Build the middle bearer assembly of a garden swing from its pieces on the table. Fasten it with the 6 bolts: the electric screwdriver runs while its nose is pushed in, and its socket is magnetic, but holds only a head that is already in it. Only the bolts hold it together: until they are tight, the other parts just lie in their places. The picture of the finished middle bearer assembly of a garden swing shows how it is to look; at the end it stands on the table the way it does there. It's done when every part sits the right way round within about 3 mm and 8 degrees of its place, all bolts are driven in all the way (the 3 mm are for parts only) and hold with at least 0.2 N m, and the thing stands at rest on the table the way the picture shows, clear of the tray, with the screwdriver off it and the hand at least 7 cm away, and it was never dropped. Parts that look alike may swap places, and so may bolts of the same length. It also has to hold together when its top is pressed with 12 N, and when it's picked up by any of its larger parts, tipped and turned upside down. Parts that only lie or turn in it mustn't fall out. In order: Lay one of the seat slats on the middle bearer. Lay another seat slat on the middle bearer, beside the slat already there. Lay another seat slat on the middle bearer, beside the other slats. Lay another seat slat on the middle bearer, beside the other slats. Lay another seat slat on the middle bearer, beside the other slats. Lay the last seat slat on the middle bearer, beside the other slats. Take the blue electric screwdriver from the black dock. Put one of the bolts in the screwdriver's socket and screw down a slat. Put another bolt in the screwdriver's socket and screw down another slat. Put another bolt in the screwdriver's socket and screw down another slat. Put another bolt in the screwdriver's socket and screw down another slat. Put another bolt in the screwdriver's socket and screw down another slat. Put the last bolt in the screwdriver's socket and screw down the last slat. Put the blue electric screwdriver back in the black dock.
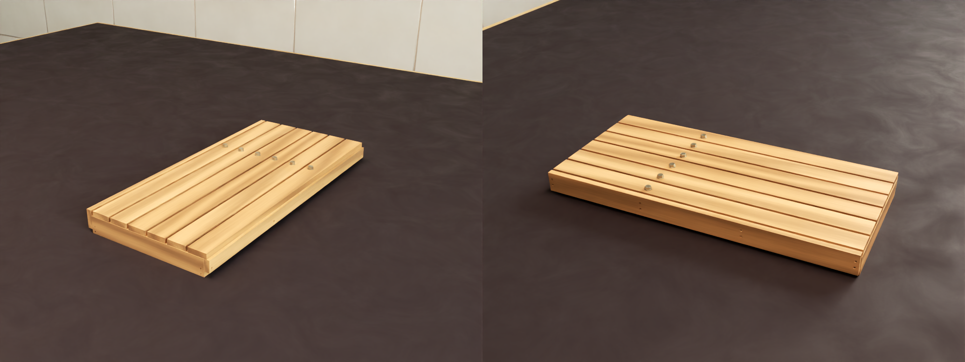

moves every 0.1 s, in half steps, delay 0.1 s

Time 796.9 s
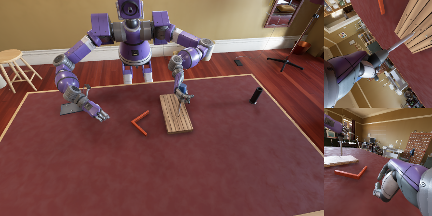C547 R425681400554584505560466428002t518535606i519559607m507544574r490541566e347646478 L539646406576519438565480573000t519432614i522426625m505458621r487439621e569629506

R490504505481468507500
R492504505481468507500 L500502500
R492504507483468509500e513498485
R492504507483468509500
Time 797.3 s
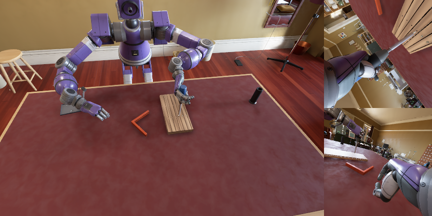C547 R423682401548588504577460451002t518535606i519559607m507544574r490541566e350648476 L539648406576519438565480573000t519432614i522426625m505458621r487439621e569630507

R490504505482468507500
R490504507484466507500
R493502509485466509500
R491502509485468509500
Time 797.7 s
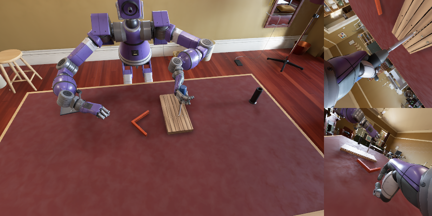C547 R421683403541591504589460478002t518535606i519559607m507544574r490541566e354648472 L539648406576519438565479573000t519432614i522426625m505458621r487439621e569630507

R490504507487466509500
R490504507487464509500
R492504507487464509500
R490504507487466509500
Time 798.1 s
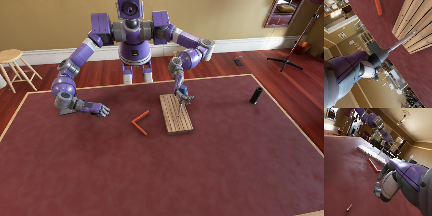C547 R419684404534594503594465506002t518535606i519559607m507544574r490541566e358647467 L539648406576519438565479573000t519432614i522426625m505458621r487439621e569630507

R491504509489466509500
R493504509489466509500e518482479
R494506506491466509500
R492506505491464509500
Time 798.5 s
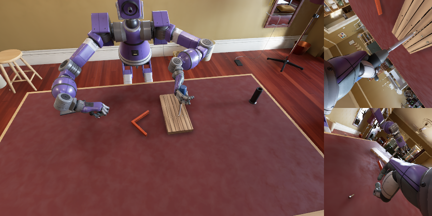C547 R417685406528596502590473533002t518535606i519559607m507544574r490541566e363644463 L539648406576519438565479573000t519432614i522426625m505458621r487439621e569630507

R494508506491464509500
R492508505491464511500
R494508504493464511500
R496508504493464509500
